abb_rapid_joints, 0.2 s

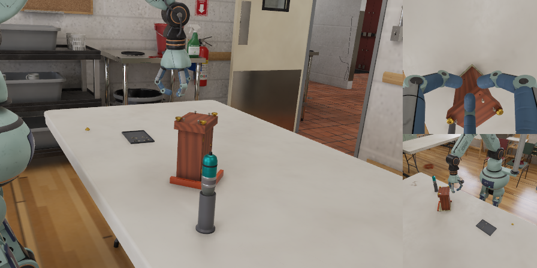R joints 8 32 96 5 45 23, 542 -64 241, 8 4 -100, 83 -56 4, 26, tips 0 -21 133, 18 10 133, -18 10 132. Torso joints 321. Base. Camera -27 -1161 494, 50 81 -29, 86 -51 6
MoveAbsJ [8.1,31.7,95.5,4.6,44.7,22.9], vmax, fine, tool0;
g_MoveTo 26.0;
Set_thumb [0.0,-21.3,132.8];
Set_index [18.0,10.4,132.5];
Set_middle [-18.2,10.4,132.5];
Set_torso [320.6];
Set_base [0.0,0.0,0.0];

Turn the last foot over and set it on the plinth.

MoveAbsJ [8.2,31.7,95.6,4.7,44.7,22.7], vmax, fine, tool0;
g_MoveTo 26.1;
Set_thumb [0.0,-21.2,132.8];
Set_index [18.0,10.5,132.5];
Set_middle [-17.7,10.9,132.8];
Set_base [10.7,25.7,0.0];
